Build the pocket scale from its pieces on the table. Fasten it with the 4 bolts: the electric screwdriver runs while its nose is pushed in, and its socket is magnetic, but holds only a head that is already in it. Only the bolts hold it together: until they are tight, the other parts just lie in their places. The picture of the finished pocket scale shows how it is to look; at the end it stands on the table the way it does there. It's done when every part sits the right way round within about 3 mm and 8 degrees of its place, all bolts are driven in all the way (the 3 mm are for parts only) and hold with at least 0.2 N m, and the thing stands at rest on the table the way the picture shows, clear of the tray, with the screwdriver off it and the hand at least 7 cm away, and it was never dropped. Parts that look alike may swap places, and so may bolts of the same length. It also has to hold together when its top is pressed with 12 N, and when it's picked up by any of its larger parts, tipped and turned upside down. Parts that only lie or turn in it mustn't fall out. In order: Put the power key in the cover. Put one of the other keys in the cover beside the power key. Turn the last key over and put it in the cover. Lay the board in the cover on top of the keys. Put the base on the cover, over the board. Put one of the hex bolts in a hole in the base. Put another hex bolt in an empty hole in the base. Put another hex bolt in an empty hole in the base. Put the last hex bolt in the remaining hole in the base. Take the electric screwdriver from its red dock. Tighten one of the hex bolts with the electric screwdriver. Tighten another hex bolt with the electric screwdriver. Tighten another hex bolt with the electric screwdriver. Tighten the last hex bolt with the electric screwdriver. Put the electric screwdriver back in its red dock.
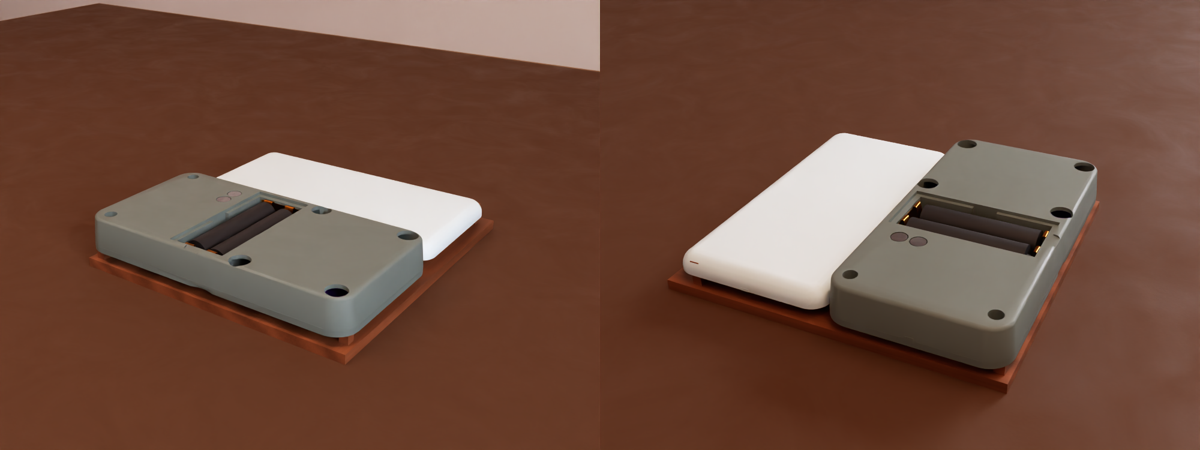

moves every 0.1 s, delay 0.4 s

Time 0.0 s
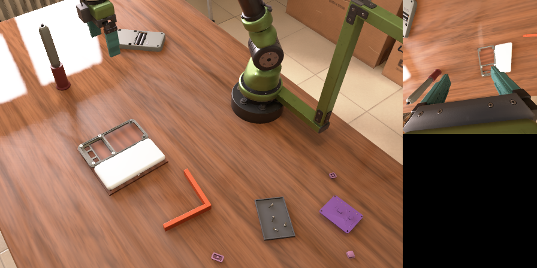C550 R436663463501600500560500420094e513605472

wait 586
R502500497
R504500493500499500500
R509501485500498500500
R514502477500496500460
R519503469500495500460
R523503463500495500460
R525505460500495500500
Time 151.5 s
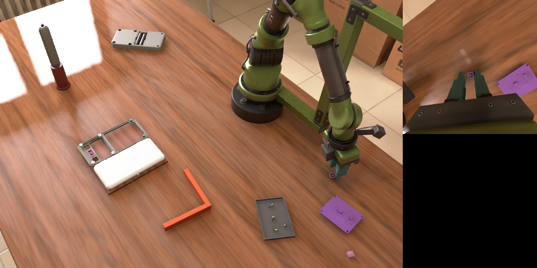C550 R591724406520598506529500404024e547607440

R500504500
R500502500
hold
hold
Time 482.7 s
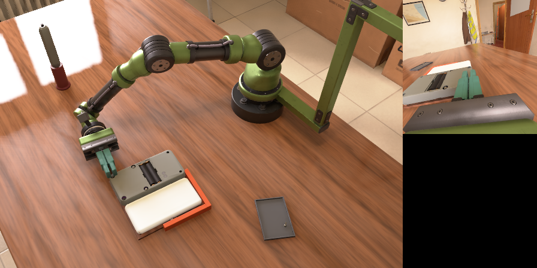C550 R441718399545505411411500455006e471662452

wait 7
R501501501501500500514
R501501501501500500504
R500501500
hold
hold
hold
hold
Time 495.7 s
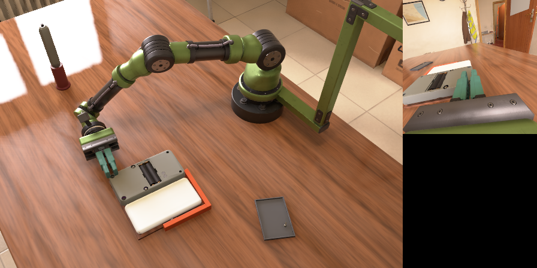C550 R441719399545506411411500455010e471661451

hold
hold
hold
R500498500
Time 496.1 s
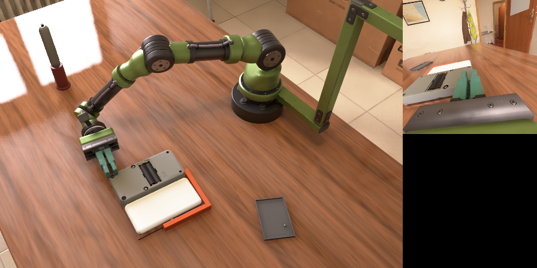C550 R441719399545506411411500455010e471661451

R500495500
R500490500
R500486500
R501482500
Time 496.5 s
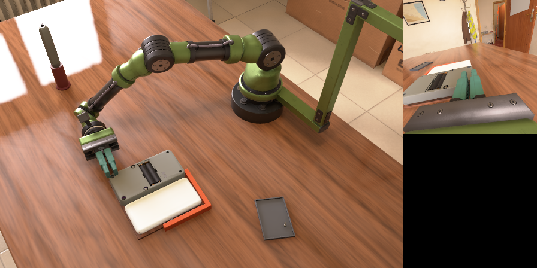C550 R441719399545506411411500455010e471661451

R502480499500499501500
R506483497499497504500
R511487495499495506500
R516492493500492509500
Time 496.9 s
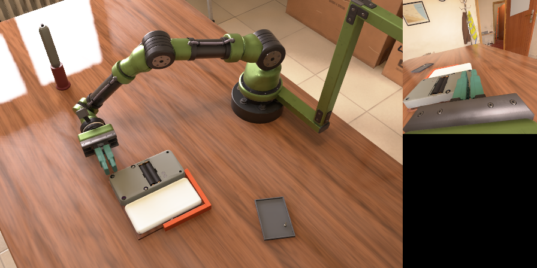C550 R441713399545506411411500455010e472656452

R520496490500490511500
R523499488499489513500
R524500488498488514500
R524501489497488513500
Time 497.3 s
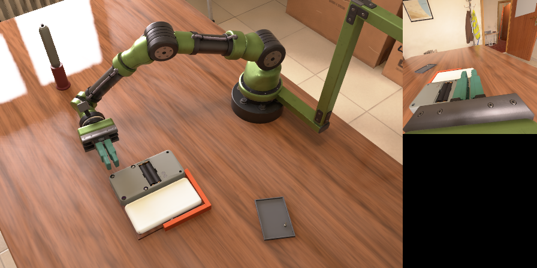C550 R445707397550509414414492449010e475650451

R523501490497488513522
R522502492498488513500
R521502493497488512500
R521502493497488511500e508494490
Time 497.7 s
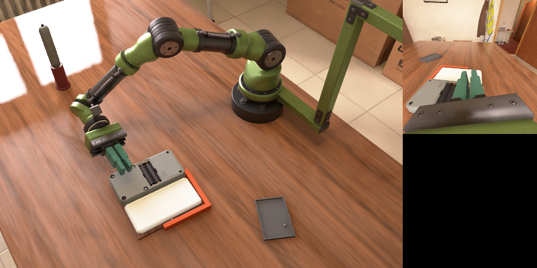C550 R455707392561518423427475436010e478645447

R519502494496488511500
R519502494496488511500
R519502495496488511500
R518501496496488510500
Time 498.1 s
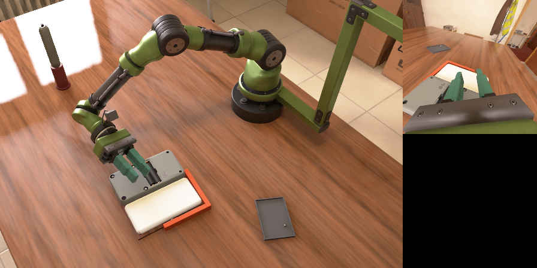C550 R463708389569526432443462427032e481643445

R517501497496489509500
R516502497496489509500
R515502497496489509500
R514502498496489508500
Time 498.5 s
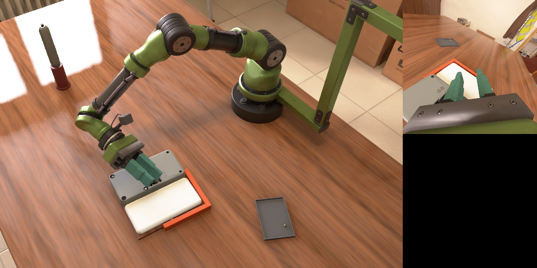C550 R472708387575534443464449422032e484640442

R514501498496489508500
R513501498495489508500
R513500498495490507500
R512501498495490506500
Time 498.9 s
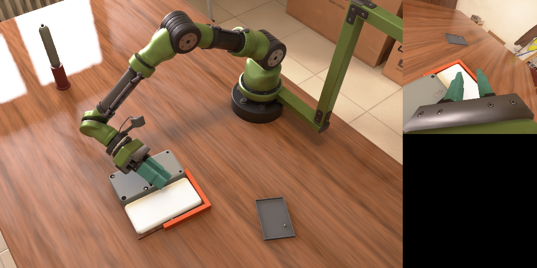C550 R479709386579541455486440421032e488636439

R512501498495490506500
R511501499495490507500
R511501499496490507500
R511501499496490506500
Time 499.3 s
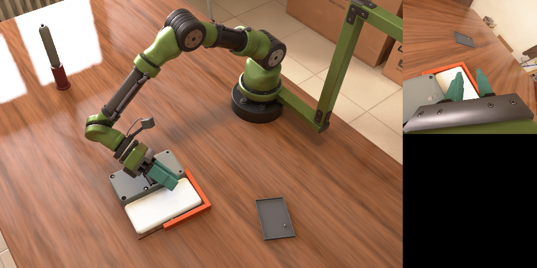C550 R485710385581547464505434425032e490634438

R510501500496490506500
R509501501496490506500
R509501500496490505500
R510501500496490505500
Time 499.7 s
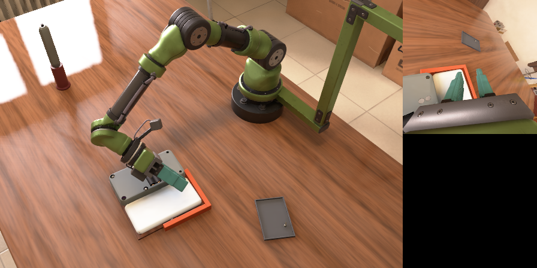C550 R489710384581553473523430432032e493632437

R510501499495490505500
R510501500495490504500
R510501500495490504500
R509501500495490504500
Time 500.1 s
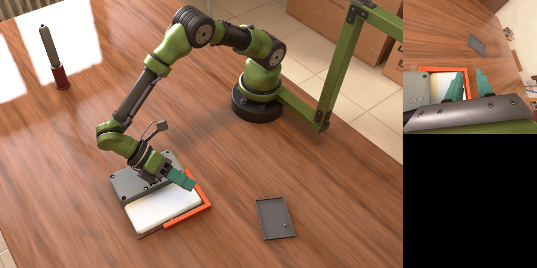C550 R494711384580558481538429441032e495630436

R508501500495490504500
R508501500495490505500
R508501500496490505500e509496495
R507501499496489505500
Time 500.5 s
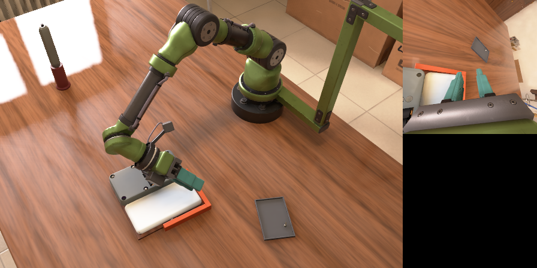C550 R497711384578561488549428452032e497629435

R507500499495489505500
R507501500495489504500
R507501500495490504500
R507502500495489504500
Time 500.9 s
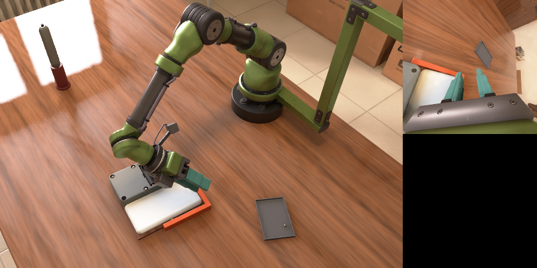C550 R501711384575566495560428465032e499627434

R507501501494489504500
R507502500494489503500
R508501500495489503500
R508501500495488504500
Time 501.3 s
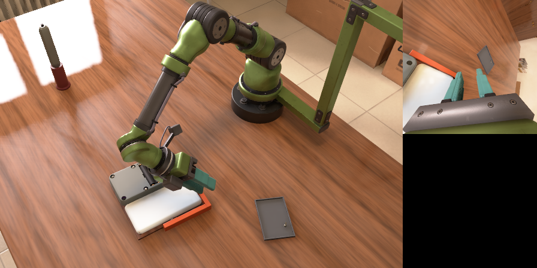C550 R504712384571570502569431480032e502626433

R507501500494487504500
R507501499494487504500
R507502499495487504500
R507502499495486504500
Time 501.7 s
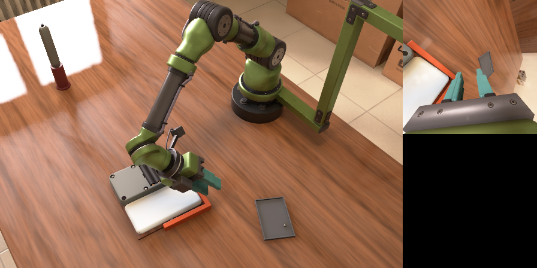C550 R507712384567574507574433498032e504625433

R506502499494486504500
R506501499493486503500
R507501498493486503500
R507501498494486503500
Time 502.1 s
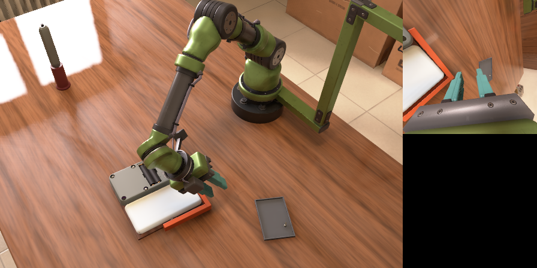C550 R510713384559579514576439522032e507623432

R507502499494485503500
R507502498494484503500
R507501497494484504500
R506501497493484504500
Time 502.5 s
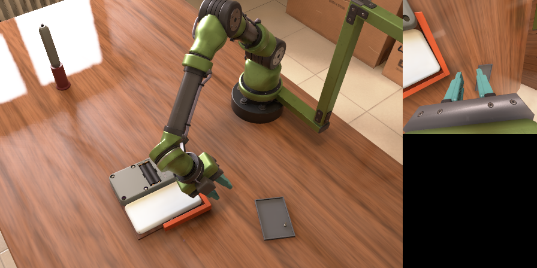C550 R513714384552584518572446543032e509622432

R507501497493483503500
R507502496494483503500
R507502496494483503500
R507501496493483503500
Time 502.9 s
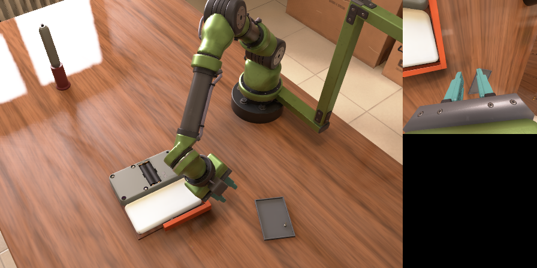C550 R516714383543588521562454564032e512620432

R507501496493483502500
R508501495494482502500
R508502495494482503500
R509502495494482503500
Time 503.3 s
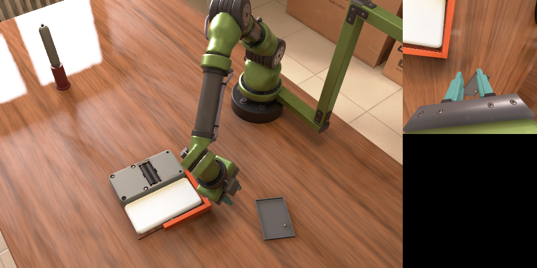C550 R519715381535591523547462580032e514620432

R509501495494482503500
R508501494494482503500
R508501493493482502500
R508502494493481502500
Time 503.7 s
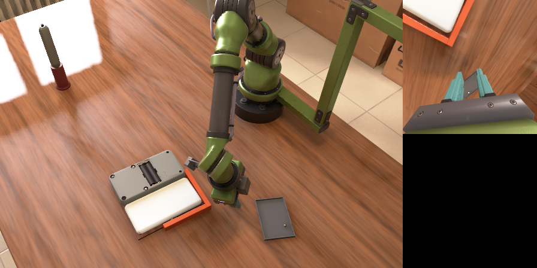C550 R522716379524595521522473594032e517618431

R510501495494481502500
R510501495495482503500
R510501495495483503500
R506501496497489502500
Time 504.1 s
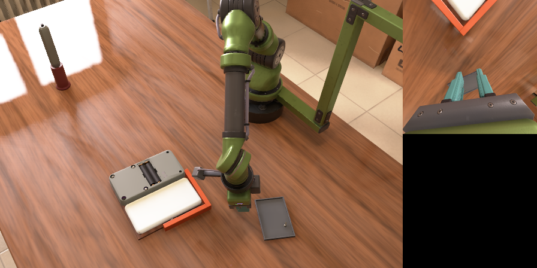C550 R526716377515597518496483598032e519617431

R502500498
hold
hold
hold
